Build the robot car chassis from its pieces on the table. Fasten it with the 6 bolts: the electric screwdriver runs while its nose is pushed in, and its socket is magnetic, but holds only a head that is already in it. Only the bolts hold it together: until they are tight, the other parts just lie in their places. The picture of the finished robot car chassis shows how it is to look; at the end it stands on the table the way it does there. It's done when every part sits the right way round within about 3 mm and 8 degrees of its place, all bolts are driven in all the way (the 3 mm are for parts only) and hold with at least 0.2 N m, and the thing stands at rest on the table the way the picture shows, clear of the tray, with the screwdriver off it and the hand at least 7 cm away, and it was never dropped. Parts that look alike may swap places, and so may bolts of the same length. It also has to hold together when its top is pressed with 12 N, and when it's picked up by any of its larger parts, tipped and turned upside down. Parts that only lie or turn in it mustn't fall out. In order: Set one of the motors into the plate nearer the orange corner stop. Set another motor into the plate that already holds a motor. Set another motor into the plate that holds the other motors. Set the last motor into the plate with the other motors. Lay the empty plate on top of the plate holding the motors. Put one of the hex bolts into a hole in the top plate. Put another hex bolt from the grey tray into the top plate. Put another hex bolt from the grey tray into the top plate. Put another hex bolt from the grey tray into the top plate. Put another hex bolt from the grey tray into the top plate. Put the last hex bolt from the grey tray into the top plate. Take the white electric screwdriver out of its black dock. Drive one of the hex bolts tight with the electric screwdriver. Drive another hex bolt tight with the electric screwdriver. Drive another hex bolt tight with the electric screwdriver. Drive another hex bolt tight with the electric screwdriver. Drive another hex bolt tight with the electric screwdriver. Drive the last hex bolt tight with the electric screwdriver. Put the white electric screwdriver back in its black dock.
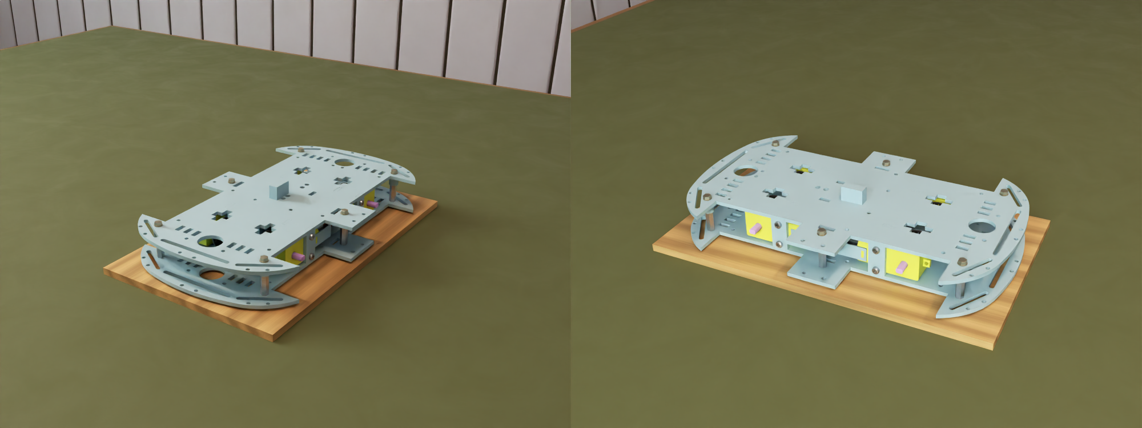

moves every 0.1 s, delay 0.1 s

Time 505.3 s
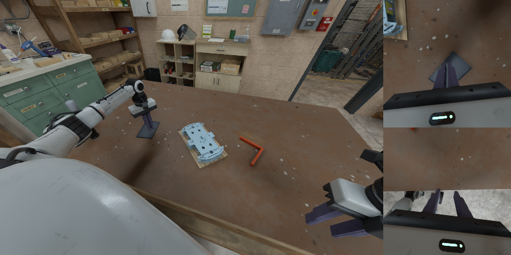C543 R585606270500600500588500453044e623525206 L443627388509600502422508438006e404567318 E533543

L546493484513522488500e481505482
L548494483515523488500
L549492483516523489500
L549492482518522490500
L548493483519521490500
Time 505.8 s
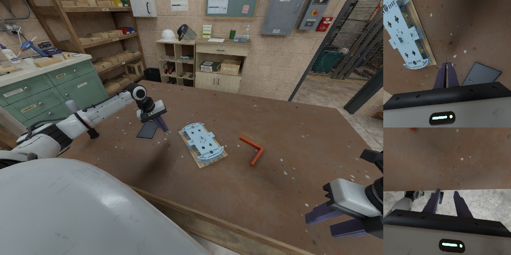C543 R585606270500600500588500453044e623525206 L469622379533592520409537482006e395569309 E533543

L549494483520521491500
L549494482521520493500
L548493482522519494500e502517489
L547491482523518494500
L547491482524516495500
